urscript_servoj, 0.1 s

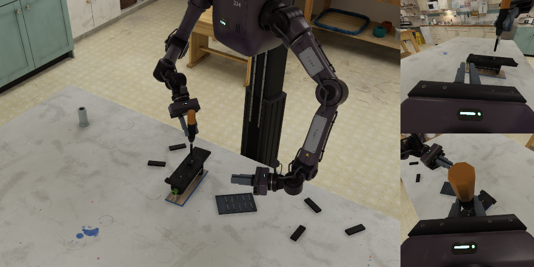R joints 20 15 -43 98 -52 -32 32, 430 135 249, 20 74 -64, 96 -26 0, 28. L joints 4 61 -64 61 47 61 -113, 414 367 168, 63 -77 -10, -77 -63 -10, 10. Torso joints 890. Base. Camera 1302 1258 1332, -50 -62 -61, -78 62 1
servoj([0.3446, 0.2586, -0.7592, 1.7055, -0.9017, -0.5651, 0.5627]) # right
rq_move(191) # right
servoj([0.0637, 1.0632, -1.1198, 1.0577, 0.8130, 1.0707, -1.9680]) # left
rq_move(232) # left
set_torso([0.890])
set_base([0.000, 0.000, 0.0000])

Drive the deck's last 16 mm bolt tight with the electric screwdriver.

servoj([0.3166, 0.2728, -0.7744, 1.6869, -0.8546, -0.5400, 0.5118]) # right
rq_move(255) # right
servoj([0.0638, 1.0611, -1.1186, 1.0549, 0.8124, 1.0710, -1.9670]) # left
set_base([0.000, 0.000, -0.0005])
